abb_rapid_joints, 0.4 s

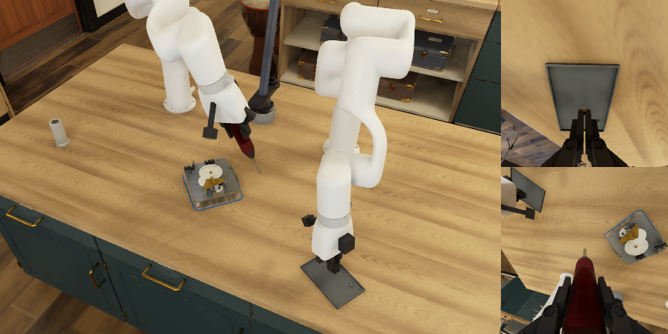R joints 26 28 22 71 10 82 43, 459 130 1066, -23 25 -94, 0 -97 -26, 36. L joints -13 20 2 124 -18 29 -117, 566 451 816, 10 16 -98, -86 50 -1, 2. Camera 1240 533 1739, -67 -31 -68, -43 90 0
T_ROB_R: MoveAbsJ [26.1,28.3,22.4,70.6,9.7,82.0,43.0], vmax, fine, tool0;
T_ROB_R: g_MoveTo 36.1;
T_ROB_L: MoveAbsJ [-13.4,20.5,1.6,123.9,-17.7,29.2,-117.2], vmax, fine, tool0;
T_ROB_L: g_MoveTo 1.9;

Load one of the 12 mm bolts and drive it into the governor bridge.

T_ROB_R: MoveAbsJ [26.0,28.3,22.4,70.4,9.8,82.1,43.0], vmax, fine, tool0;
T_ROB_R: g_MoveTo 20.3;
T_ROB_L: MoveAbsJ [-17.8,11.1,7.8,124.2,-0.7,41.3,-123.8], vmax, fine, tool0;
T_ROB_L: g_MoveTo 0.0;
